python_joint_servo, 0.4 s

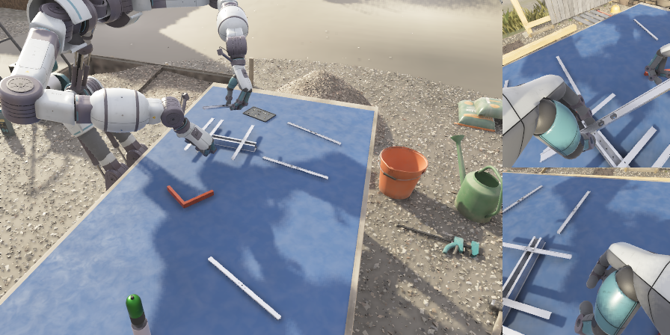R joints 87 66 -82 105 84 -51 51, 652 -264 122, -34 48 -81, 92 -1 -39, 13, tips 24 34 134, 26 82 136, 9 54 92. L joints 114 39 -107 103 84 -44 54, 693 4 191, -35 -27 -90, -90 36 25, 10, tips 21 -41 153, 33 -72 155, 9 -72 155. Torso joints 486. Base. Camera 1240 -1421 968, -24 77 -59, 95 31 2
right.servo_j([1.518, 1.155, -1.437, 1.834, 1.469, -0.886, 0.889])
right.gripper.move(0.013)
right.move_thumb(0.024, 0.034, 0.134)
right.move_index(0.026, 0.082, 0.136)
right.move_middle(0.009, 0.054, 0.092)
left.servo_j([1.982, 0.689, -1.860, 1.791, 1.469, -0.773, 0.934])
left.gripper.move(0.010)
left.move_thumb(0.021, -0.041, 0.153)
left.move_index(0.033, -0.072, 0.155)
left.move_middle(0.009, -0.072, 0.155)
torso.move(0.486)
base.move(0.000, 0.000, 0.000)

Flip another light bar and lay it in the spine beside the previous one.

right.servo_j([1.516, 1.166, -1.438, 1.845, 1.450, -0.880, 0.868])
right.gripper.move(0.014)
left.servo_j([2.015, 0.653, -1.925, 1.871, 1.198, -0.700, 0.746])
left.gripper.move(0.000)
left.move_thumb(0.024, -0.055, 0.149)
left.move_index(0.033, -0.065, 0.152)
left.move_middle(0.008, -0.066, 0.152)
